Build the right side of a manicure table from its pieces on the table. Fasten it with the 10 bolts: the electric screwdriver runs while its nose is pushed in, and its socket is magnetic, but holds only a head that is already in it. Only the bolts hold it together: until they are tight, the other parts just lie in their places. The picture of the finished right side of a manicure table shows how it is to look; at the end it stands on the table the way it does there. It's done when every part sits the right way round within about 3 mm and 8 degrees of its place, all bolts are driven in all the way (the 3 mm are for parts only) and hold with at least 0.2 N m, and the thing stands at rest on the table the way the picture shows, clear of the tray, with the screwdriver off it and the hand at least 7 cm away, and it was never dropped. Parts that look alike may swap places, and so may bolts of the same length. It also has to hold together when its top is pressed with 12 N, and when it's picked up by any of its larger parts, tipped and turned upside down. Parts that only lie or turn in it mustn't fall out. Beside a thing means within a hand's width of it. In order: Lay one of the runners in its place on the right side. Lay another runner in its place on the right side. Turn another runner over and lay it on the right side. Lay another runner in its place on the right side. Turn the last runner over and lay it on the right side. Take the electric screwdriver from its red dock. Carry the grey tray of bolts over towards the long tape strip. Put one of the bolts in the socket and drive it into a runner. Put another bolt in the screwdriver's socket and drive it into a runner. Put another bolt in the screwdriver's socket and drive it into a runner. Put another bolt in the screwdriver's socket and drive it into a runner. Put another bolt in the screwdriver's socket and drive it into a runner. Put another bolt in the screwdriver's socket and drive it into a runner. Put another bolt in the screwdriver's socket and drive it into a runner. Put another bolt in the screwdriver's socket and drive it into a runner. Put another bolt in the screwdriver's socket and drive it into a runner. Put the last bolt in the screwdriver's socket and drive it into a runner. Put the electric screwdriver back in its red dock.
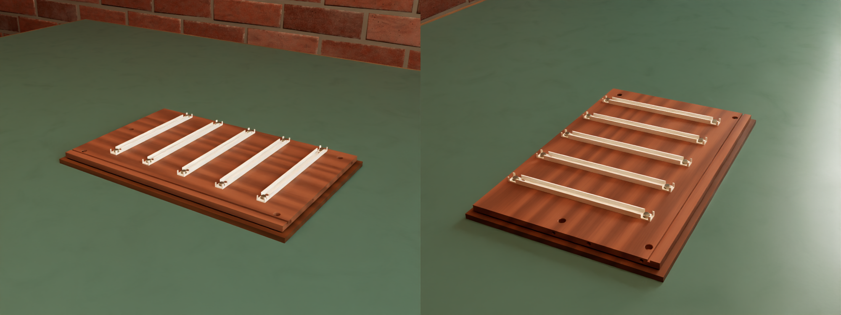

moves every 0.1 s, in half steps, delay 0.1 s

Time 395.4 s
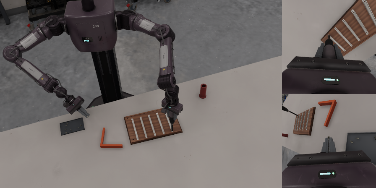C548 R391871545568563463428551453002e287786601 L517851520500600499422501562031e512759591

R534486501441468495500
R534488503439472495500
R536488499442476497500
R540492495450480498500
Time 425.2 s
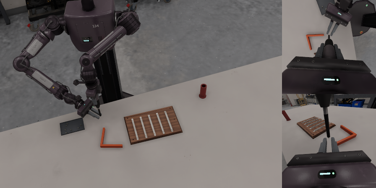C548 R409869542584528454452500412015e298799595 L410832541499600500518500598031e467730581

R471488516500498502500 L506490505500496500500
R463490517501498508494 L516490505500492500500
R455494512501498518500 L535496505500482500500
R448502506504496528500 L555502508500468500500e543502507
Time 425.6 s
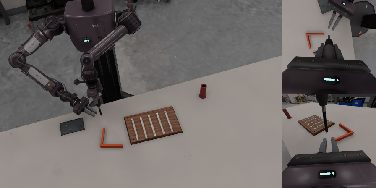C548 R401867545583532455453499412015e293795599 L412831541500600500514500599031e468729581

R442508499507494540500 L575506512500456500500
R437514493510492549500 L592508517500448500500
R433518491510488553500 L602510518500442500500e582512521
R429518494513486555500 L602512518500442500500
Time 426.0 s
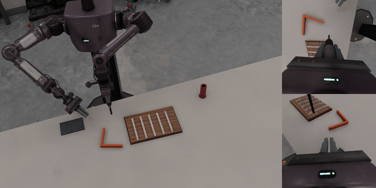C548 R387869544571559461459490409007e287783602 L429833544499600500478500597031e483730584

R425516494515486557500e514450471 L600514518500442500500e586536527
R423512492517484555500 L600516518500442500500
R423512490517484555500 L600514516500448500500
R421514494519484555500 L596510516500456500500e570534542
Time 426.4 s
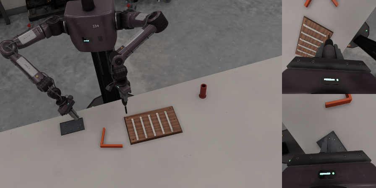C548 R371873542544587476475486404007e288773597 L452837547499600499437500578031e502737591

R423514494520482551500 L598506518500468500500
R429514494520482547500 L600502516500482500500
R441516495517486541500 L600502516500492498500
R455518496515488531500 L598504518
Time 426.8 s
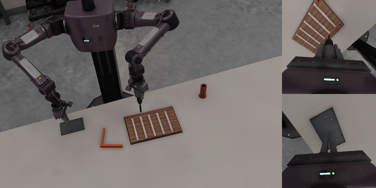C548 R355877541511599493492494400007e297767587 L474839550499600499423500563031e518743603

R472518498510492519500 L588504517
R486518501505498510500 L573506514500500500500
R492516503 L553508512
R496510502 L531512508
